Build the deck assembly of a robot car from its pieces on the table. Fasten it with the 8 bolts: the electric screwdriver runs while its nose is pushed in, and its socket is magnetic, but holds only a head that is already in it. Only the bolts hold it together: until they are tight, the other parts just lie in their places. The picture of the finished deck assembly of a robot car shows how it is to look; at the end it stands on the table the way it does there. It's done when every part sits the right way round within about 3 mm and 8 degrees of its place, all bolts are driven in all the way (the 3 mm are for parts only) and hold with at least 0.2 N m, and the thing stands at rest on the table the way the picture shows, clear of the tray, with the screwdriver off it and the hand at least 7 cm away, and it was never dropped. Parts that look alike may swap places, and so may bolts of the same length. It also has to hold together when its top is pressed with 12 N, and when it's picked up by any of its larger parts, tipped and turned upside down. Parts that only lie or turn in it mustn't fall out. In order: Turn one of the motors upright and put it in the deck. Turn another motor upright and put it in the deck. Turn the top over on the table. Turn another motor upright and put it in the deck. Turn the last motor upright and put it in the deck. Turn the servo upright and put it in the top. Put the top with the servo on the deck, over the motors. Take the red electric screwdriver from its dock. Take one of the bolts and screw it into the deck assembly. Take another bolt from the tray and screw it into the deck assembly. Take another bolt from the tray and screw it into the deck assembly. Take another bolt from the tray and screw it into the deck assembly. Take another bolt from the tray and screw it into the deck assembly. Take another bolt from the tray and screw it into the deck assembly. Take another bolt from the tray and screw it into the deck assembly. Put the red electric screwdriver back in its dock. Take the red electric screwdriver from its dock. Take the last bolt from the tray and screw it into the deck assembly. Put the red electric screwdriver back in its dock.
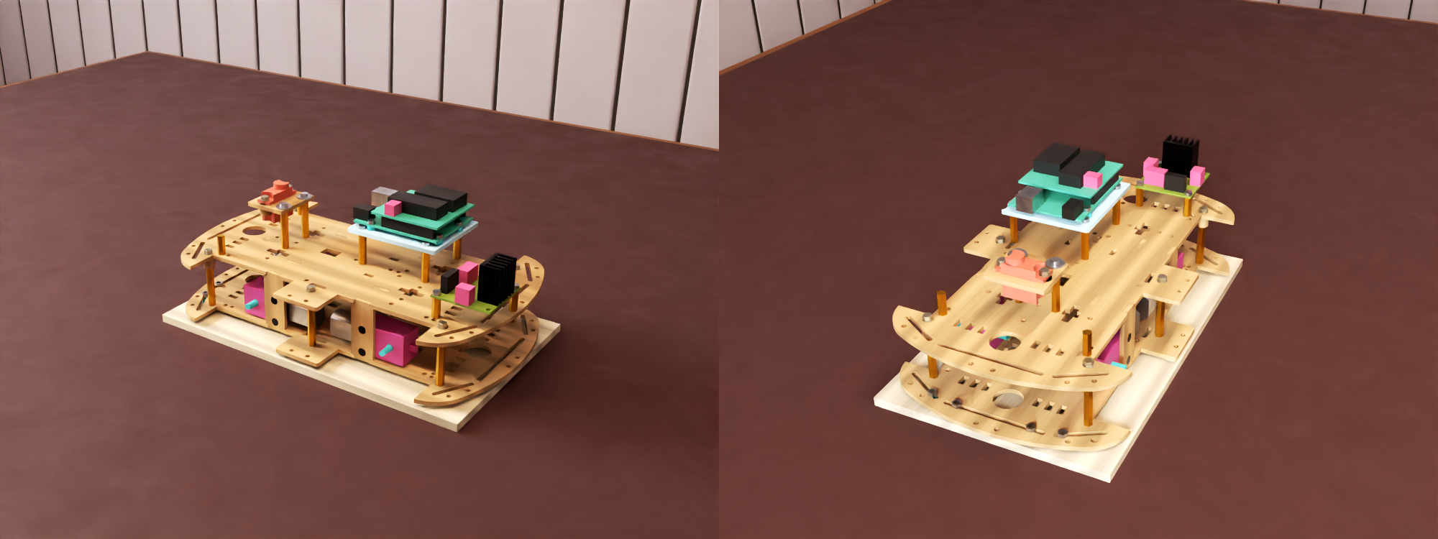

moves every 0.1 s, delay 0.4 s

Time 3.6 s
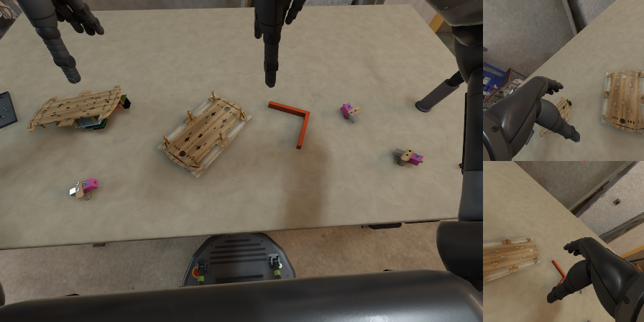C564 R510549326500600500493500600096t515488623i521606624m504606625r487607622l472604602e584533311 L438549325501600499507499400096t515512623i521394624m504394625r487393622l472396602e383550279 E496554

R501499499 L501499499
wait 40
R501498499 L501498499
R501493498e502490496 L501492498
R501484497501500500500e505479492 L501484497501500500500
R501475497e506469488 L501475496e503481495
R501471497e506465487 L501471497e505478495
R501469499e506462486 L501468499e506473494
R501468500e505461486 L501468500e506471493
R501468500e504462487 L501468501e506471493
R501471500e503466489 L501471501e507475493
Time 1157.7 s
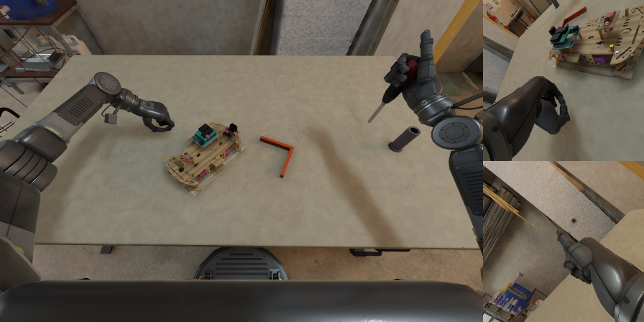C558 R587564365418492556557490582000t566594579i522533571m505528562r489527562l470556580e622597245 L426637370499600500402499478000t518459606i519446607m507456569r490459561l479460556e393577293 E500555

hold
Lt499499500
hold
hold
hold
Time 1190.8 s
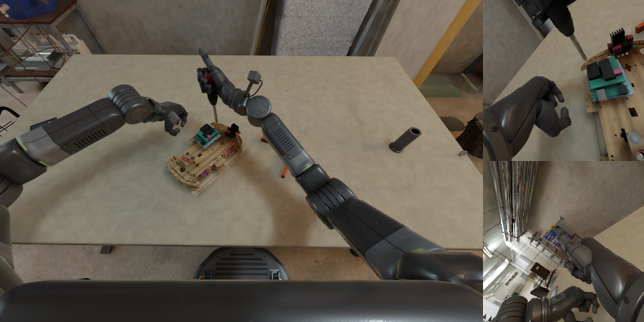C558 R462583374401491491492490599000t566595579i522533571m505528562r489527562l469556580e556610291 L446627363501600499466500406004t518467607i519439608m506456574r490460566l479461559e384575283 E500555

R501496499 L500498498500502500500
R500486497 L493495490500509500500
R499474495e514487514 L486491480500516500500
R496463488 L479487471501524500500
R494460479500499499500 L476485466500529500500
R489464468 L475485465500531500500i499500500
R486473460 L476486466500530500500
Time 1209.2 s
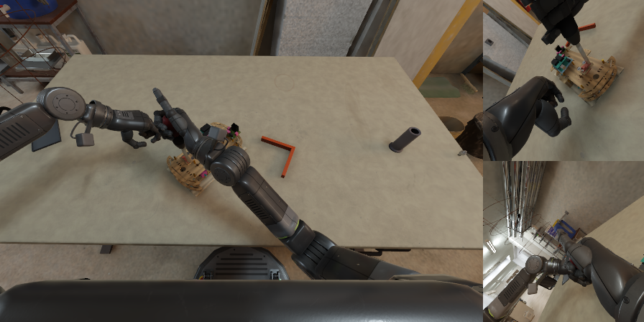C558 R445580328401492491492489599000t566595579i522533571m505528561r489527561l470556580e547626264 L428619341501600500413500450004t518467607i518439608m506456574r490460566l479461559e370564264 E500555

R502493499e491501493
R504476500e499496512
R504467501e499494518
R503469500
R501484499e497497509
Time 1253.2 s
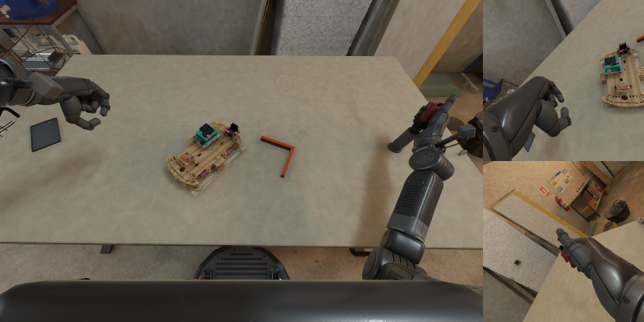C558 R638602371474500597597500526000t567595579i523559593m505555591r488554589l468565588e585624254 L417582331500600500483500401004t518467607i518439608m506456574r490460566l479461559e364550248 E500555

R501473501
R501470502m500499497
R501468502r500499498
R502466501i500498497m500499497
R501467500
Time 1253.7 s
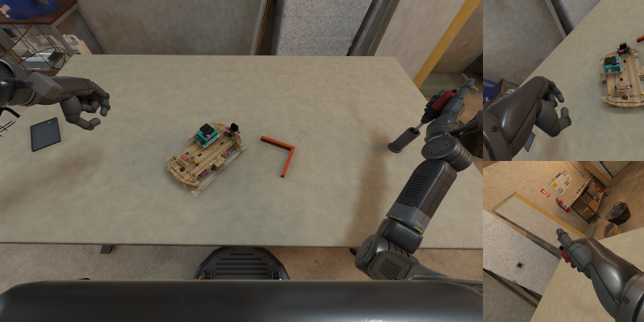C558 R639590372475499597597501525000t567595579i522558592m505554591r488553589l468564588e583623261 L417582331500600500483500401004t518467607i518439608m506456574r490460566l479461559e364550248 E500555

R501472500m500499497r500499498l501499499
R500478500
R500488500m500499497
Ri501498498r500499498
Rm500499497
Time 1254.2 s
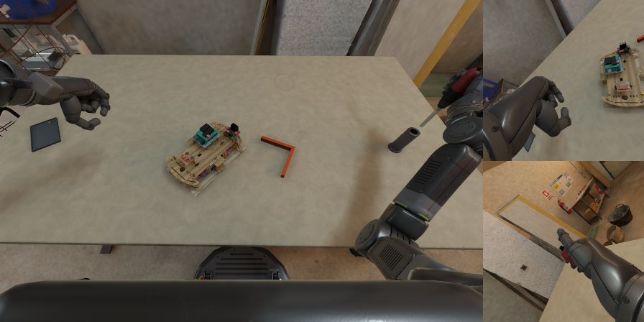C558 R640575372475500597597501525000t566596579i521557592m505552590r488552588l468564587e584619269 L417582331500600500483500401004t518467607i518439608m506456574r490460566l479461559e364550248 E500555

hold
Ri500499497m500499497r500499498
Ri499499497
Rm500499497
Ri500499497r500499498
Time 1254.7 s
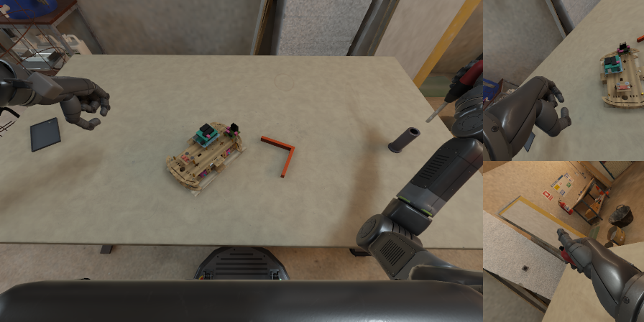C558 R640570373475500597597501525000t566595579i522555591m505551589r488550587l469563587e585618272 L417582331500600500483500401004t518467607i518439608m506456574r490460566l479461559e364550248 E500555

Rm500499497
Ri501499498
Rm500499497r500499498
Ri500499497
Rm500499497
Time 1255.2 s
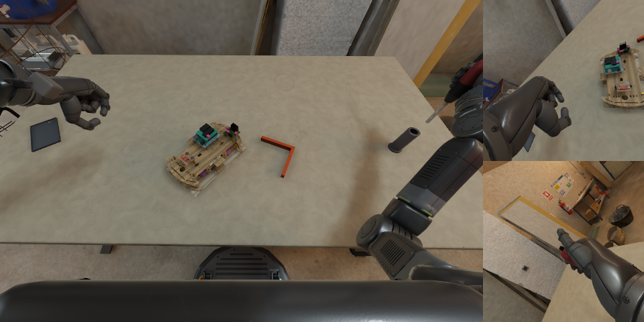C558 R640571373475500597597501525000t566595579i522554591m505549588r488549586l469563587e585618271 L417582331500600500483500401004t518467607i518439608m506456574r490460566l479461559e364550248 E500555

Ri499499497r500499498
Rm500499497
Ri500499497
Rm500499497r500499498l500499499
hold
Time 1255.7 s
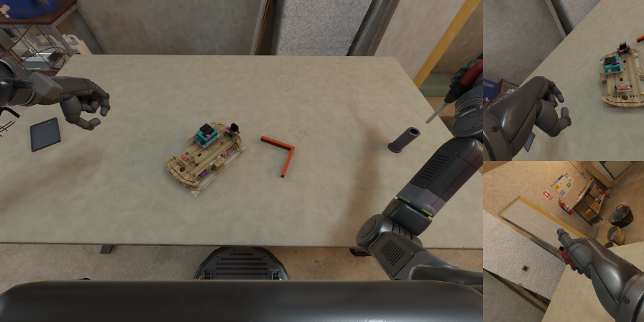C558 R640571373475500597597501525000t566595579i522553590m505548587r488547585l469563587e585618271 L417582331500600500483500401004t518467607i518439608m506456574r490460566l479461559e364550248 E500555

Ri500499498m500499497
Rr500499498
Rl500499499
Ri500499497m500499497
Rr500499498
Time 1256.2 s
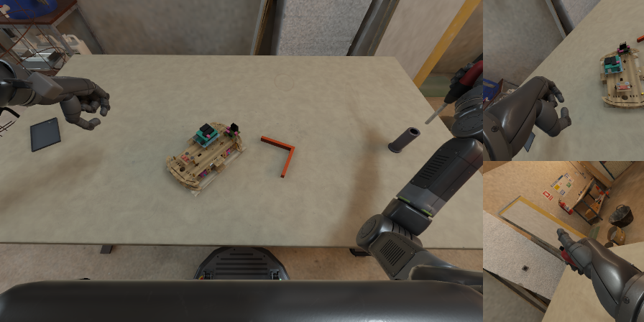C558 R640571373475499597597501525000t566595579i522552590m505547586r488546584l469562586e585618271 L417582331500600500483500401004t518467607i518439608m506456574r490460566l479461559e364550248 E500555

Ri500499497
Ri500499497m500499497
Rr500499498l500499499
Ri500499497
Rm500499497
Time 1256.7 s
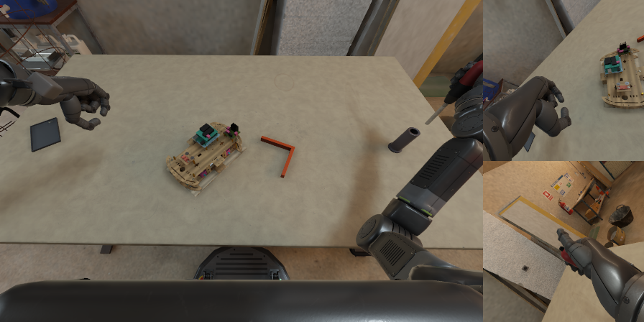C558 R640571373475499597597501525000t566595579i522551589m505545585r488544583l469562585e585618271 L417582331500600500483500401004t518467607i518439608m506456574r490460566l479461559e364550248 E500555

Ri500499497r500499498
Rl500499499
Ri500499497m500499497
Rr500499498
Ri500499497
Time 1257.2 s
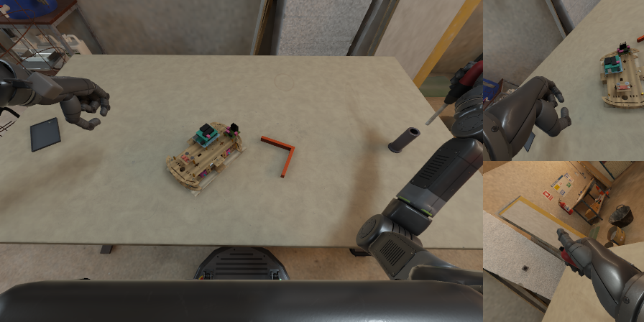C558 R640571373475499597597501525000t566595579i522550589m505544584r489543582l469561584e585618271 L417582331500600500483500401004t518467607i518439608m506456574r490460566l479461559e364550248 E500555

Ri500499497m500499497
Rr500499498l500499499
Ri500499497m500500497
Rm500500497
Ri500499497
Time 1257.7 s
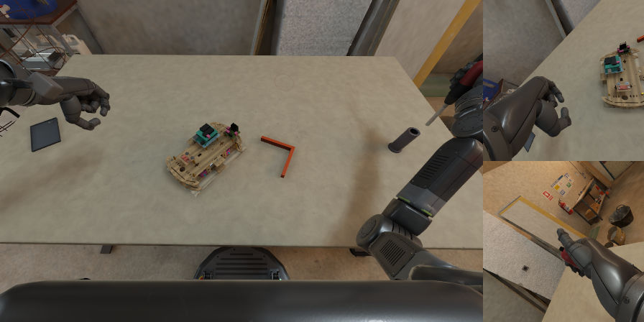C558 R640571373475499597597501525000t566595579i522549588m505543584r489542581l469560583e585618271 L417582331500600500483500401004t518467607i518439608m506456574r490460566l479461559e364550248 E500555

Rr500499498
Ri500499497m500500497
Rl500499499
Ri500499497m500500497
hold
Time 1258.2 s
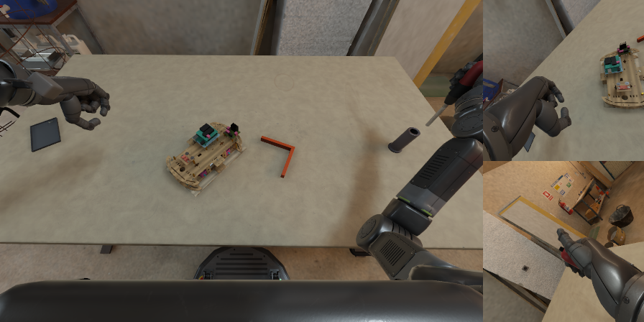C558 R640571373475499597597501525000t566595579i522548588m505542583r489541580l469559582e585618271 L417582331500600500483500401004t518467607i518439608m506456574r490460566l479461559e364550248 E500555

Rm500500497r500499498
hold
Ri500499497m500500497
hold
Rm500500497
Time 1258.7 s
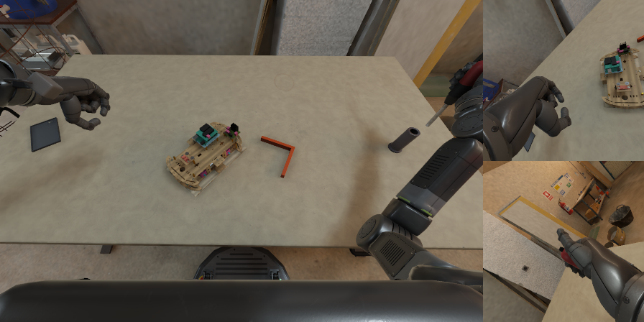C558 R640571373475499597597501525000t566595579i521547588m505542582r489540579l469558582e585618271 L417582331500600500483500401004t518467607i518439608m506456574r490460566l479461559e364550248 E500555

Ri500499496
hold
Rm500500496
Rr500499498
hold
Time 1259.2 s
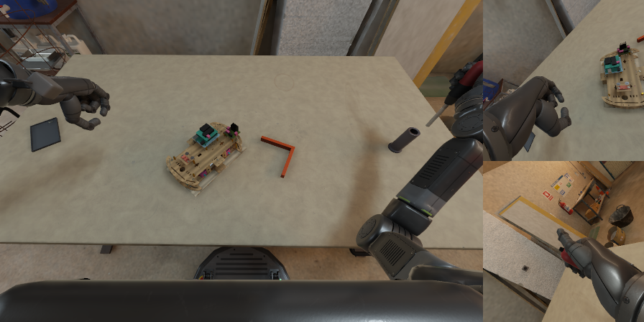C558 R640571373475499597597501525000t566595579i521547588m505541582r489539579l469558582e585618271 L417582331500600500483500401004t518467607i518439608m506456574r490460566l479461559e364550248 E500555

hold
Rm500500496
hold
hold
hold
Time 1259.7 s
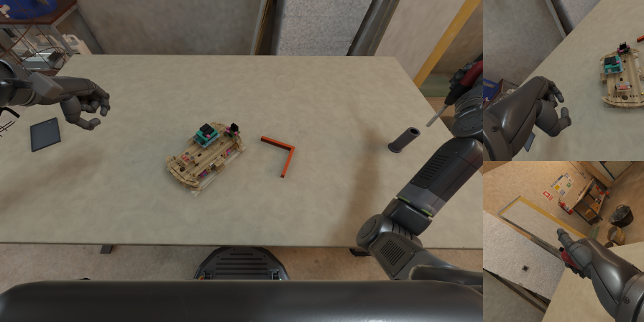C558 R640571373475499597597501525000t566595579i521546587m505540581r489539578l469558582e585618271 L417582331500600500483500401004t518467607i518439608m506456574r490460566l479461559e364550248 E500555

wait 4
B499507493
B498520481
B497535468
B496546459
R493494499 B496551454
B496551453
B496545458
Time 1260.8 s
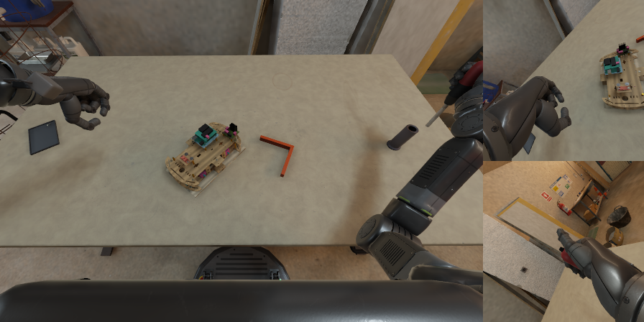C558 R639572373475499597597501525000t566595579i521546587m505540581r489539578l469558582e583618271 L417582331500600500483500401004t518467607i518439608m506456574r490460566l479461559e362550247 E500555

L505498501500500501500 B497535467
B499521481
L505498501 B499510491
B496512488
B491524476
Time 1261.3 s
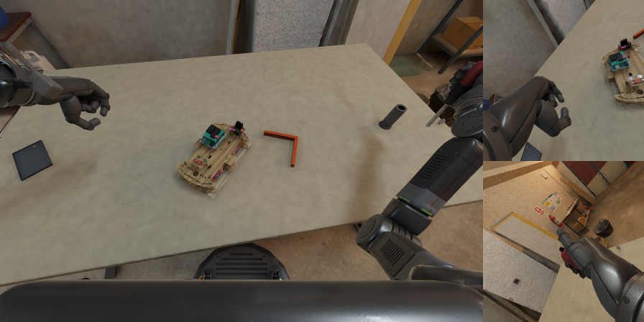C558 R640570373475499597597500525000t566595579i521546587m505540581r489538578l469558581e586618272 L418582331501600500483500401004t518467607i518439608m506456574r490460566l479461559e365550248 E500555

B487539463
B485548455
B484551451
B485548455
B488539463
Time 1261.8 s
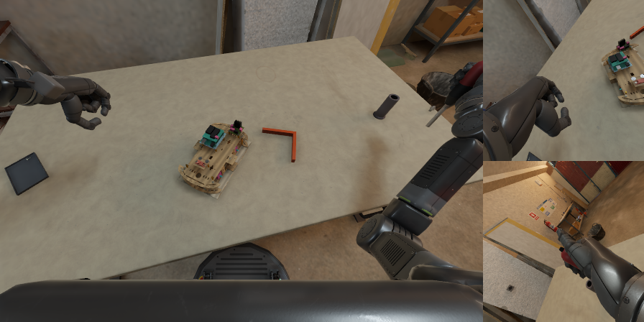C558 R639572372475500597597502525000t566595579i521546587m505540581r489538578l469558581e582617270 L417582331499600499483499401004t518467607i518439608m506456574r490460566l479461559e361550247 E500555

Rr500499498 B492525475
B497510489
hold
Ri500499496
hold
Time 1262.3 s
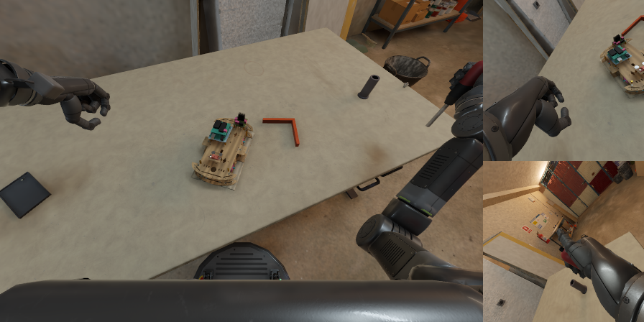C558 R640569373475499597597500525000t566595579i521546587m505540581r489538578l469558581e587618272 L418582331501600500484500401004t518467607i518439608m506456574r490460566l479461559e366550249 E500555

hold
Rm501500496
hold
hold
hold
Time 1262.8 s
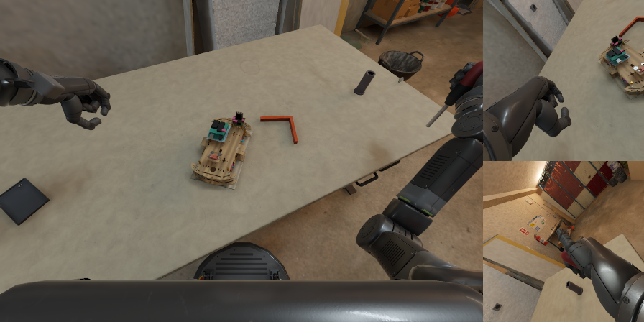C558 R640571373475500597597501525000t566595579i521546587m505540581r489538577l469558581e584618271 L417582331500600500483500401004t518467607i518439608m506456574r490460566l479461559e363550248 E500555

hold
Rr500500498
hold
hold
hold
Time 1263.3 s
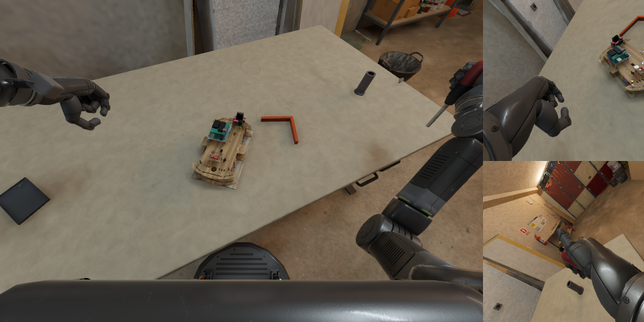C558 R640570373475499597597501525000t566595579i521545587m505539580r489538577l469558581e585618272 L417582331500600500484500401004t518467607i518439608m506456574r490460566l479461559e364550248 E500555

hold
L494499498500498500500
L482499496500493500500
L468500494501487500500t500501500
L457500493501483501500
L450499492501480501500
L447499491500479501500
L447499491500479501500
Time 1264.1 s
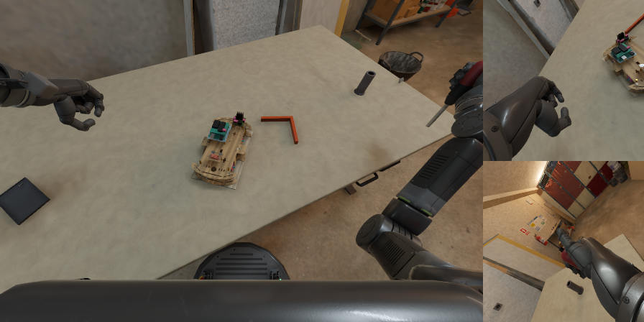C558 R640570373475499597597501525000t566595579i521545587m505539580r489538577l469558581e585618271 L413582330500600500490500401004t518467607i518439608m506456574r490460566l479461559e364549245 E500555

L448499491501479501500
L448499491501479501500
L449499490500479501500
L448499490500479501500i500499500e502498488
L448499491501479502500
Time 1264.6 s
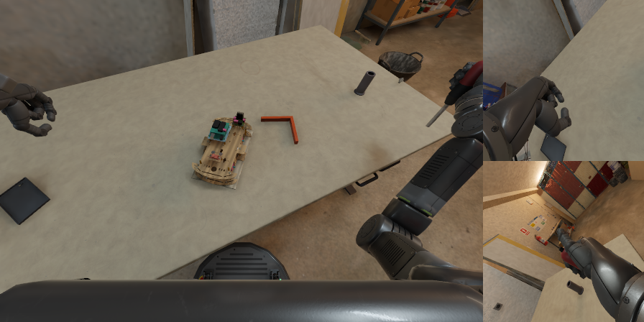C558 R640570373475499597597501525000t566595579i521545587m505539580r489538577l469558581e585618272 L387582326499600500525501403005t518467607i518439608m506456574r490460566l479461559e364544231 E500555

L449498492501479502500
L449498492500479501500
L449498492500479501500
L449499493501479501500
L449500493501479502500
